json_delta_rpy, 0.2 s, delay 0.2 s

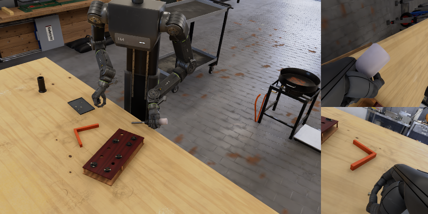R 267 -128 808, 22 30 -93, 82 -57 1, 0, tips 14 33 90, 16 44 92, 6 37 58, -8 34 51, -18 33 47. L 361 203 826, 99 3 12, -9 -42 90, 0, tips 29 -53 86, 17 -30 59, 5 -29 59, -7 -25 55, -18 -25 53. Base. Camera 1541 431 1787, -81 -14 -57, -22 97 8

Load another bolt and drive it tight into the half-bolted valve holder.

{"right": {"position": {"x": 9.8, "y": 38.1, "z": -8.9}, "rotation": {"roll": 0.0, "pitch": -0.1, "yaw": 8.2}}, "left": {"position": {"x": 0.4, "y": -2.4, "z": -2.3}}}
